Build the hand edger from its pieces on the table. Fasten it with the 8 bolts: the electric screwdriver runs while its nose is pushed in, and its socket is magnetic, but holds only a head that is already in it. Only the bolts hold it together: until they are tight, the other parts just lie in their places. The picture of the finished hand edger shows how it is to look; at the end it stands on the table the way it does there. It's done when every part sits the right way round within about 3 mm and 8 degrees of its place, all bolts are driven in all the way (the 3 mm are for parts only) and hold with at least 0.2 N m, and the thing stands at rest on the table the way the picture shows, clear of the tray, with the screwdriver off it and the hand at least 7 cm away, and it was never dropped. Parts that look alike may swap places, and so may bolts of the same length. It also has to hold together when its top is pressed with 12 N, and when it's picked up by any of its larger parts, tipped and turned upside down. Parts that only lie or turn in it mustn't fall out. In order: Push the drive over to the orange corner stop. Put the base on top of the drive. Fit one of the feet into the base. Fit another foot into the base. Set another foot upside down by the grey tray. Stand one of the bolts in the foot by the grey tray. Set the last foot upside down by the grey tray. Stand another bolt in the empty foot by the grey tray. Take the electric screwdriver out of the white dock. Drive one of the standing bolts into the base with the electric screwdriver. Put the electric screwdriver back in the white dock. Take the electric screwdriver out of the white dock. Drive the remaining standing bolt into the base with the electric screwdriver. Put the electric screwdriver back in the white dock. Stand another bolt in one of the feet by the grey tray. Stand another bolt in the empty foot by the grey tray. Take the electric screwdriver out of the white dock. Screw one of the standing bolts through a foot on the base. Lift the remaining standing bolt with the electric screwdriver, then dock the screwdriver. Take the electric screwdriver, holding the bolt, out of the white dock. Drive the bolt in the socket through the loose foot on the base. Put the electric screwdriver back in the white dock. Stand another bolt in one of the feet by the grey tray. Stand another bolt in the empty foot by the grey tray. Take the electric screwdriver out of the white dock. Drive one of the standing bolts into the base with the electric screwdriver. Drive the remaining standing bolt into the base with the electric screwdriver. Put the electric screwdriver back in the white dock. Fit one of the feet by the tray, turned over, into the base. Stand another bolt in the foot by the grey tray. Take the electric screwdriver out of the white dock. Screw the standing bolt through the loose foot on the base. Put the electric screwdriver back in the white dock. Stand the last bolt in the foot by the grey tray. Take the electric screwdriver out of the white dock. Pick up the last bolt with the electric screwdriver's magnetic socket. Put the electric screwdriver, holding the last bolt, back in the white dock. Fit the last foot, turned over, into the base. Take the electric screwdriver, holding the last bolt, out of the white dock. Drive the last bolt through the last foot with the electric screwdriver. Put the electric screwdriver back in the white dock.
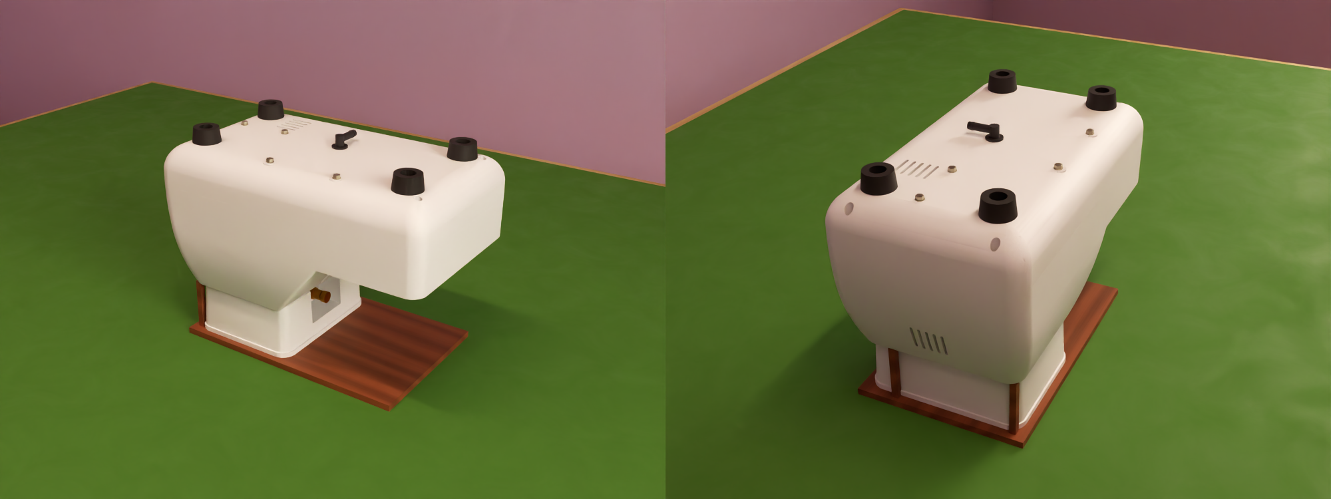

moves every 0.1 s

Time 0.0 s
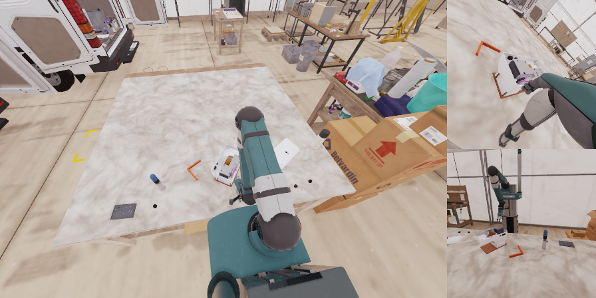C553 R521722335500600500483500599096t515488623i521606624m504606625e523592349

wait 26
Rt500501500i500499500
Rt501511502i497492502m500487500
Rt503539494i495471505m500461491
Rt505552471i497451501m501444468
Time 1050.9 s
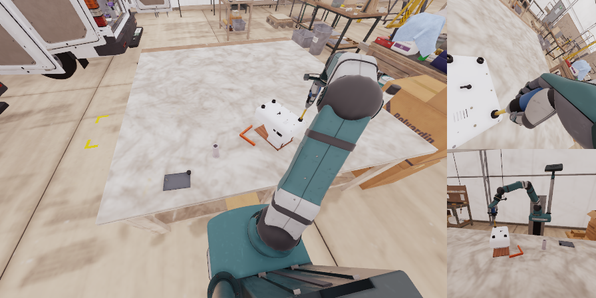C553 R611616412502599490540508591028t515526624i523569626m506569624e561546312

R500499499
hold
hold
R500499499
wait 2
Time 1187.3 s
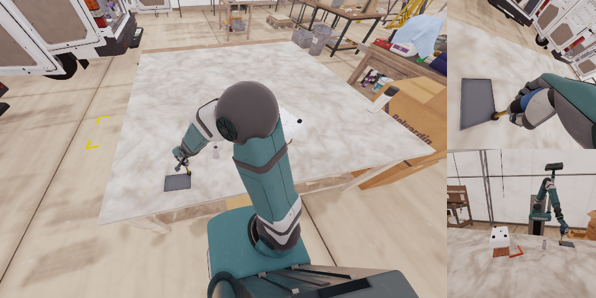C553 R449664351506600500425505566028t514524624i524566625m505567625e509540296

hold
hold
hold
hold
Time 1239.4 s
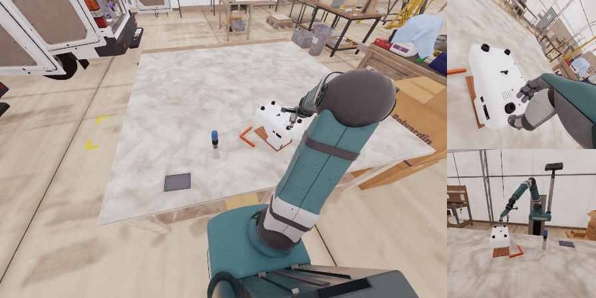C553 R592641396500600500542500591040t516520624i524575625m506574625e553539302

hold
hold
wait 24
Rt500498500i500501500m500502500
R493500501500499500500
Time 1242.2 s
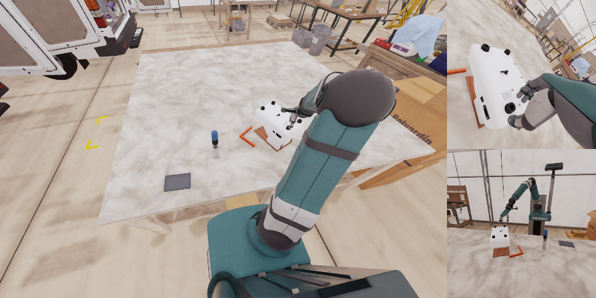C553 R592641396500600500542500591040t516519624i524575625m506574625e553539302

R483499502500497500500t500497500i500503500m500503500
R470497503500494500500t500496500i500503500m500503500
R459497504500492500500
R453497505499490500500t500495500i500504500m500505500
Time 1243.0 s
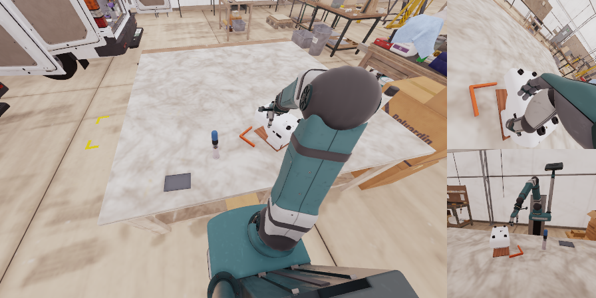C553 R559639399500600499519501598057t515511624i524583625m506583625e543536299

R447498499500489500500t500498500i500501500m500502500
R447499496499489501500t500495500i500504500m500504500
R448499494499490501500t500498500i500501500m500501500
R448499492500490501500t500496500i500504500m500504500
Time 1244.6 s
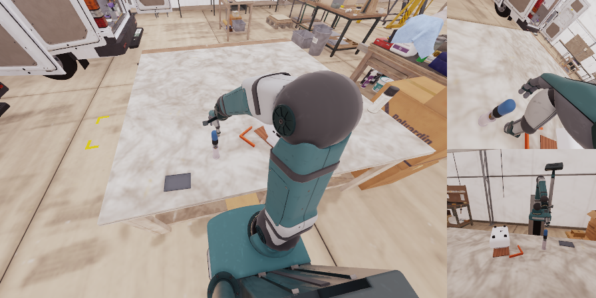C553 R490635382501600497465503594069t515505624i524589625m507589625e529533289

hold
hold
hold
hold
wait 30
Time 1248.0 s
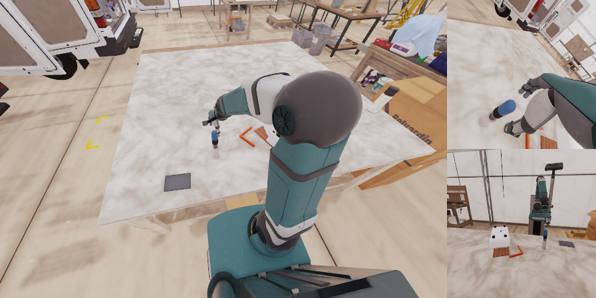C553 R490635382501600497465503594069t515505624i524589625m507589625e529533289

R499505505498499498500
R497512511495498496500
R496522514494498496500
R497528512495498497500
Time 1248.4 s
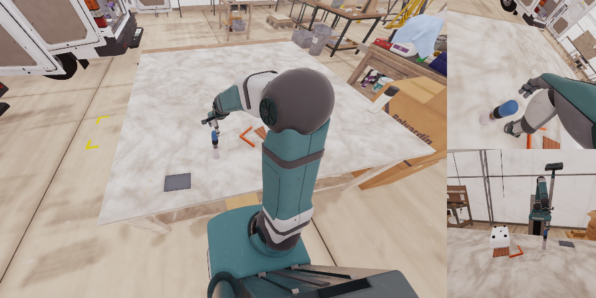C553 R489641385505599491463510592069t515505624i524589625m507589625e526536296

R499532506497498498500
R499534501i500499500m500499500
R499533499
R500529498t500505500i500495500m500496500
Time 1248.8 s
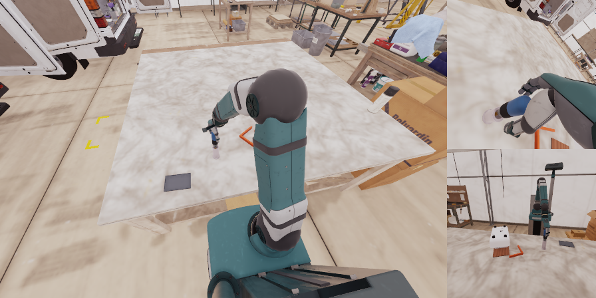C553 R488656387507599488462514591069t515505624i524588625m507589625e523541306

R500524498i500495500m500495500
R500517498t500506500i500497500m500498500
R500513499t501514499i499493500m500494499
R500511499t501524497i499488499m500489498
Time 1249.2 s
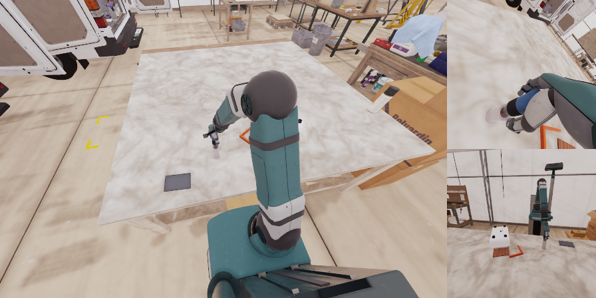C553 R488664386507599488462513591050t516517624i524581625m506582624e521543311

R500507499t502530494i499483498m499484497
R500503500t501523494i499485498m499486498
Rt499487502i501505501m500503502
Rt499484502i501507501m501507503
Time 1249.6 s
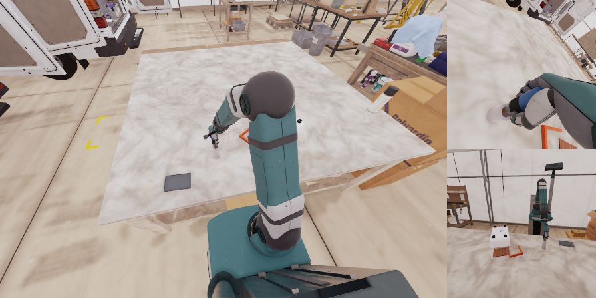C553 R488665386507599489461513591036t515523624i524574625m506574624e520544312

Rt499483502i501508501m501508503
Rt500503501i500497501m500496501
Rt500508500i500495500m500494500
Ri500494500m500493499
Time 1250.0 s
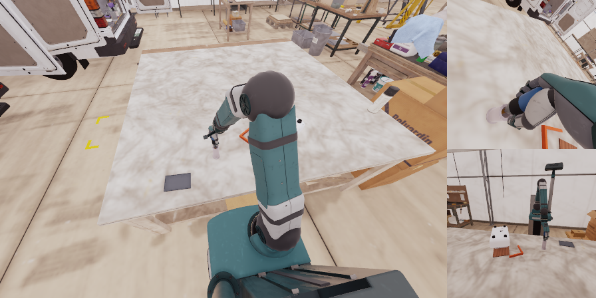C553 R488665386507599489461513591039t515520625i524574626m506573626e520544312

Rt500507499i500493499m500493499
Ri500494500
Rt500504500i500494500m500499500
Rt500501500i499500500m500499500
R501502499t501505499i499498499m500497499
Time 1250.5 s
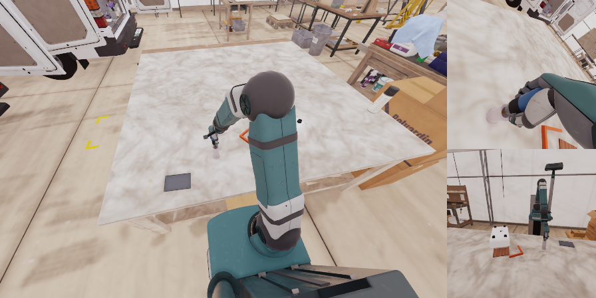C553 R488665386507599489461513591032t515523625i524570626m506570626e520544312

R501504499
R500505499t500506499i500496499m500495499
R500505499
R501505499
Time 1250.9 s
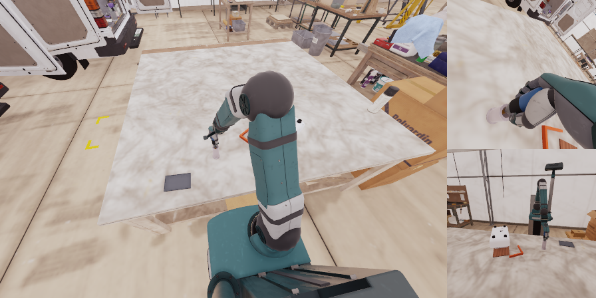C553 R488666386507599489461513591030t515524624i524569625m506568625e520544312

R501505499
R500506499
Rt501506499
Rm500497499
R501506499
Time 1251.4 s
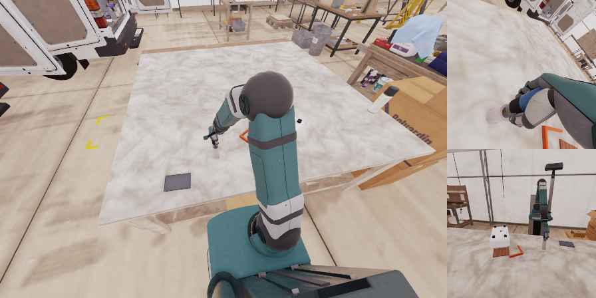C553 R488666387507599489461512591030t515523624i524569625m506568625e520545312

hold
hold
R500507499
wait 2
R501506498
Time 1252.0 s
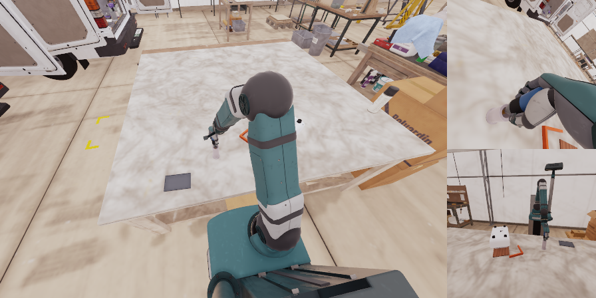C553 R488666387507599490461512591030t515523624i524569625m506568625e520545313

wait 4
Rt501508499i499497500
Rt501517496i499493499m500493498
Rt502527492i498488497m499488496
Rt503530490i498485496m499486495
hold
hold
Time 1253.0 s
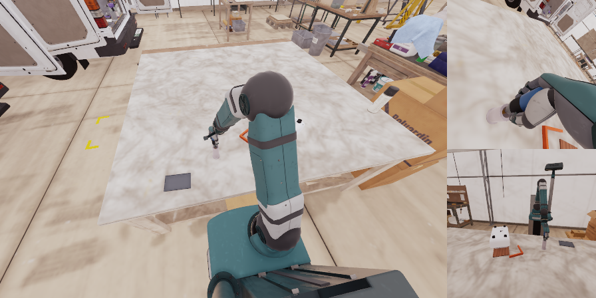C553 R488666386507599490461512591028t515525624i524568625m506567625e520545313

hold
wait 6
R501502499
R501493499
R501480500
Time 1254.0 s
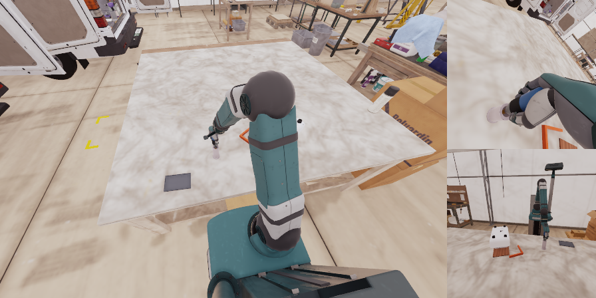C553 R488664386507599489461513591028t515525624i524568625m506567625e521544311

R500464500
R500456500
R499454501
R500456503
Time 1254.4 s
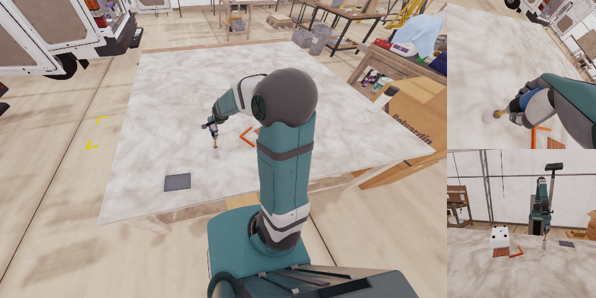C553 R488646386507599489461513591028t515525624i524568625m506567625e524538302

R506458506500502500500
R516461509500504500500
R528465512501506500500
R537469514501508500500
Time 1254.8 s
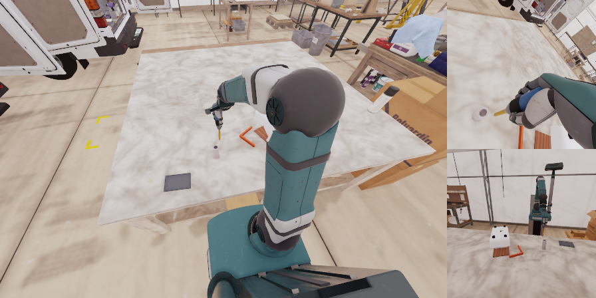C553 R495632389506599489467512593028t515525624i524568625m506567625e529535295

R541472516501509500500
R542474517501509500500
R542476517501509500500
R544478516501509500500t502530490
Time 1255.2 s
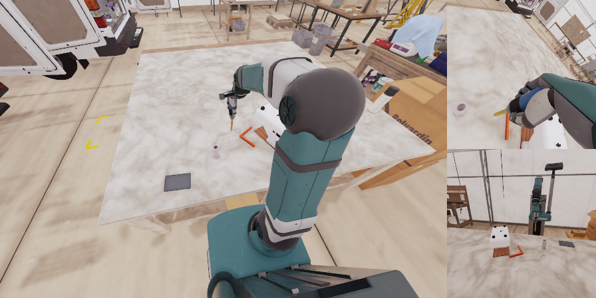C553 R512621396504599490480511597028t515525624i524568625m506567625e533534293

R546482514501509500500
R548488513501510500500
R550493511501510500500
R550495510501510499500
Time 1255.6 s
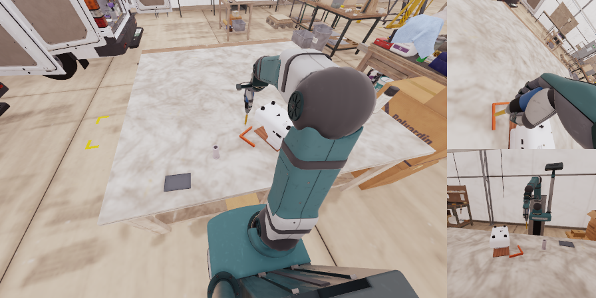C553 R534615402503599490496510599028t514525624i524568625m506567625e537534294

R551496508501510499500
R551497506501510500500
R551497502501510500500
R552496499501510499500
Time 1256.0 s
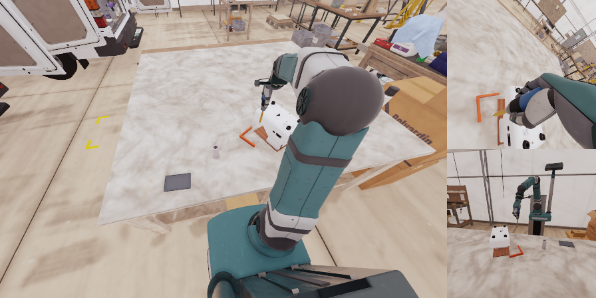C553 R554614404501600491512509599028t514525624i524568625m506567625e541535295

R553496499501510499500
R552497498501510499500
R551497494501510499500
R550496490501509499500
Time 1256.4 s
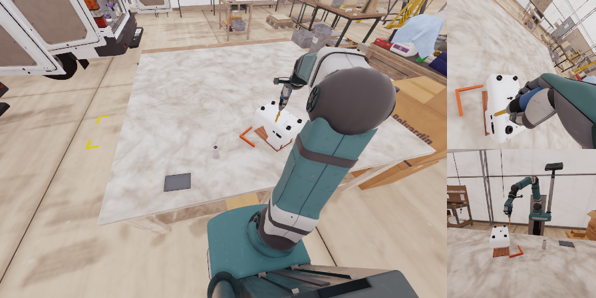C553 R573613403501600492525507597028t514525624i524568625m506567625e545536296

R548495488501509499500
R543496489501508499500
R534498492500506499500
R524498495500504500500
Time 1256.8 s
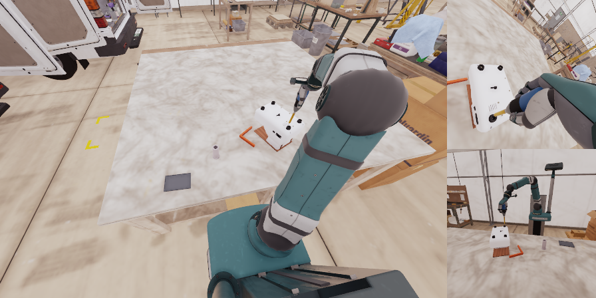C553 R592612399500600493536506593028t514525624i524568625m506567625e549536296

R512499498
R505499499
hold
R500499499500500500500t503529489i498485495
R500499499
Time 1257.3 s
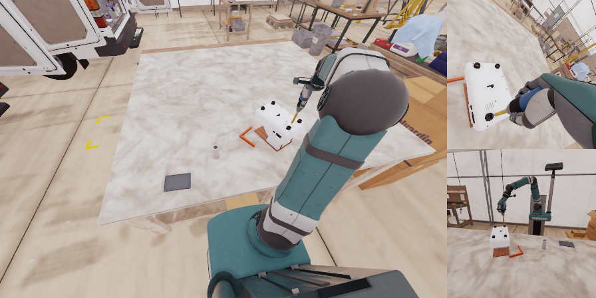C553 R594612399500600493538506592028t514525624i524568625m506567625e550536296

Rm500487496
hold
hold
Rm500487495
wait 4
Rt504530490
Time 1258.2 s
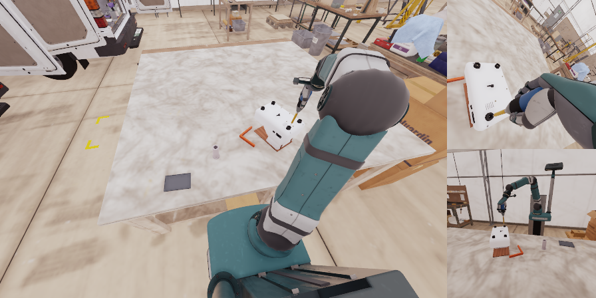C553 R594612399501600493538506592028t514525624i525568625m506567625e550536296

hold
hold
hold
R498502499500499499500
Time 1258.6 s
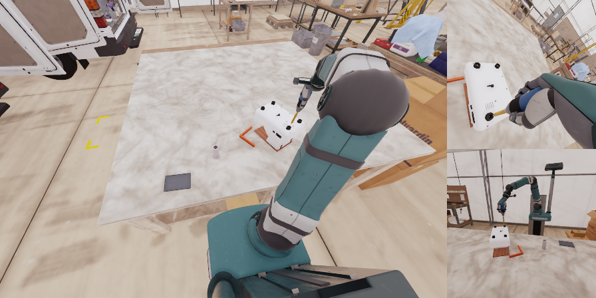C553 R594612399501600493538506592028t515525624i525568625m506567625e550536296

R495507498501498499500
R494509498
R497508498500499500500
R499505499
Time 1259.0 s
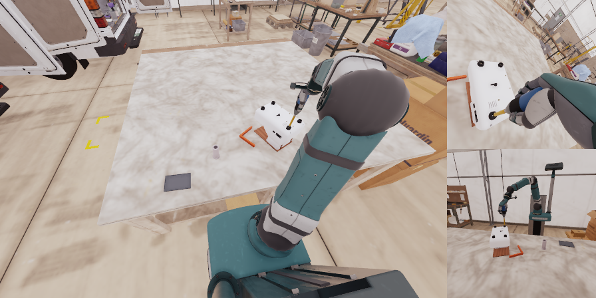C553 R592615398502600493536506593028t515525624i525568625m506567625e550536296

hold
hold
hold
hold
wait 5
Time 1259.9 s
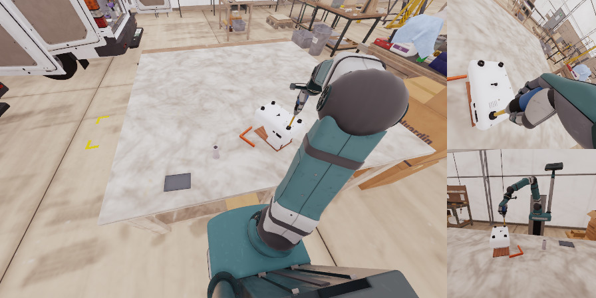C553 R592616398502600493536506593028t515525624i525568625m506567625e550536296

hold
hold
hold
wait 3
R501499500
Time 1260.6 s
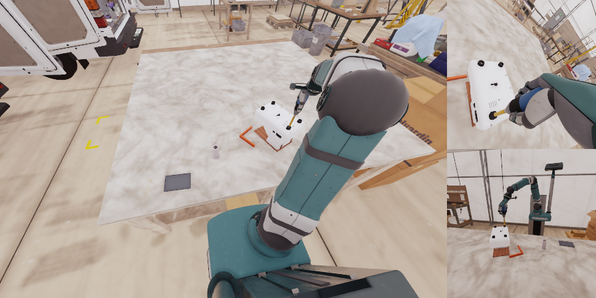C553 R592616398502600493536506593028t515525624i525568625m506567625e550536296

hold
hold
R500499500
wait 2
Rt503530489
hold
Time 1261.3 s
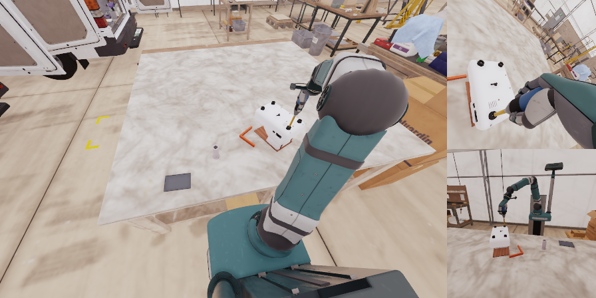C553 R592616398502600493536506593028t515525624i525568625m506567625e550536296

hold
Ri497485495
hold
hold
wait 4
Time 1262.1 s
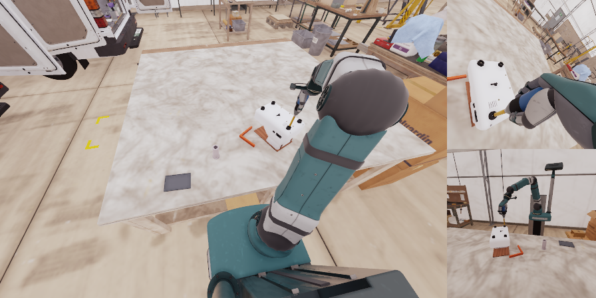C553 R592616398502600493536506593028t515525624i524568625m506567625e550536296

R500501500
R500505500e500506499
R500507500
R500507499500500500500e500508499
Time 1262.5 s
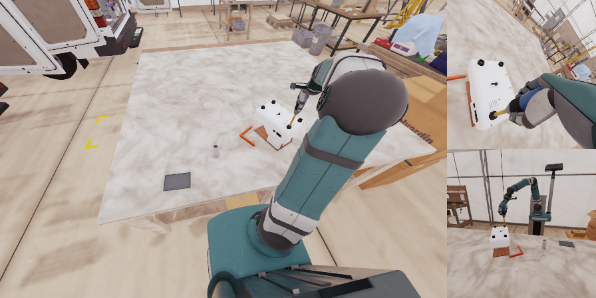C553 R592616398502600493536506593028t515525624i524568625m506567625e550536296

hold
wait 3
R500499500
hold
R500500501
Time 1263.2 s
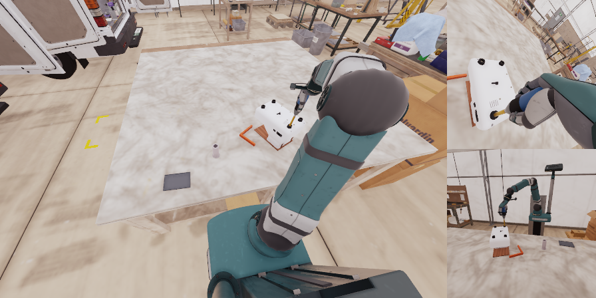C553 R592616398502600493536506593028t515525624i524568625m506567625e550536296

hold
R499499500
hold
R499499499
hold
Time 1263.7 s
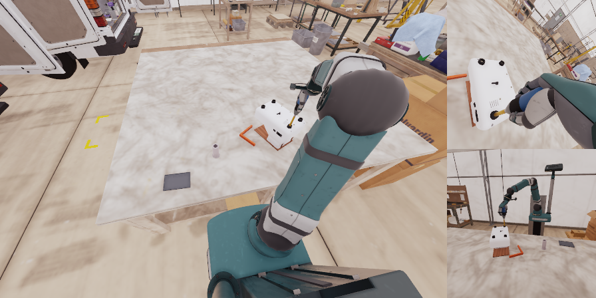C553 R592616398502600493536505593028t515525624i524568625m506567625e550536296

R500500499
R501500499
R501500500
R501500501
R501500501
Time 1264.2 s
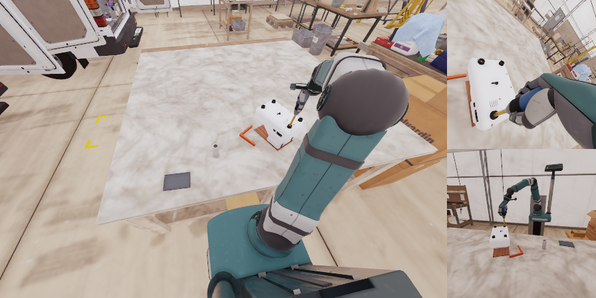C553 R593616398502600493536505593028t515525624i524568625m506567625e550536296

R500501501
R499500502
R499500501
R498500500
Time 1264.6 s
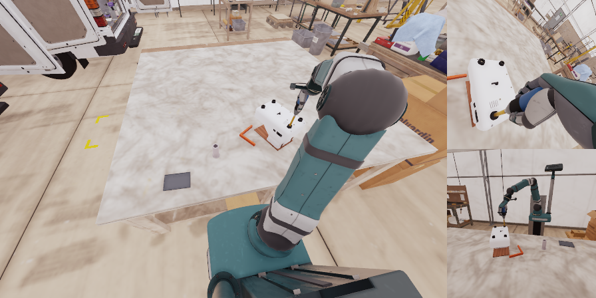C553 R592616398502600493536506593028t515525624i524568625m506567625e550536297

R498500499
R498500498
R499500498
R500500498
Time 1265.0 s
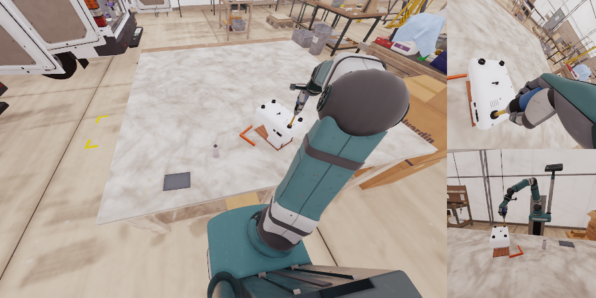C553 R592616398502600494536505593028t515525624i524568625m506567625e549536296

R502500499
R503499500
R502499502
R501500502
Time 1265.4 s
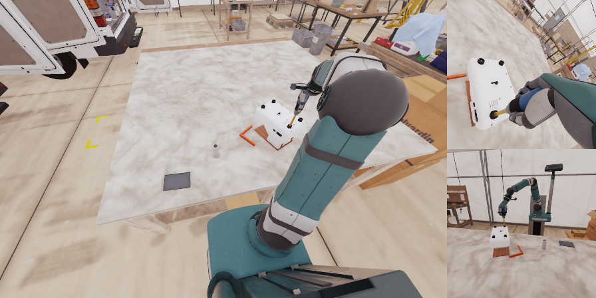C553 R593616398502600493536506593028t515525624i524568625m506567625e550536296

R500499502
R499499501
R498499501
R498499500
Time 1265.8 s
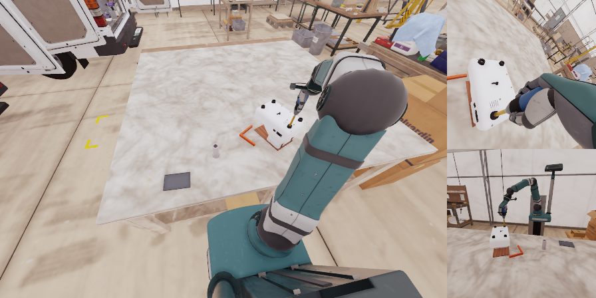C553 R592616398502600493536506593028t515525624i524568625m506567625e550536296

R499499499t502530490
R500500499
Rt502530489
hold
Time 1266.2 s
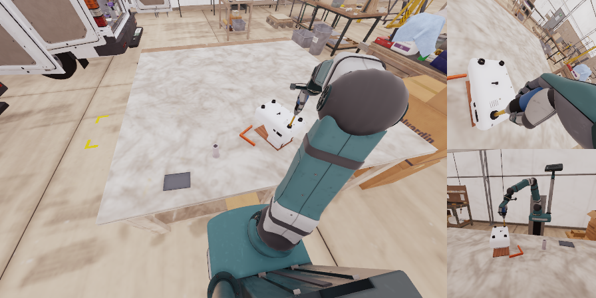C553 R592616398502600493536505593028t515525624i524568625m506567625e550536296

hold
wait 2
R500500500
R500502500
R500504500
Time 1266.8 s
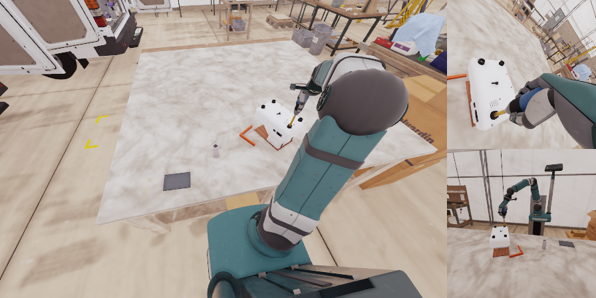C553 R592616398502600494536505593028t515525624i524568625m506567625e550536296

R500505500i498485496
hold
R500504500
R500505500
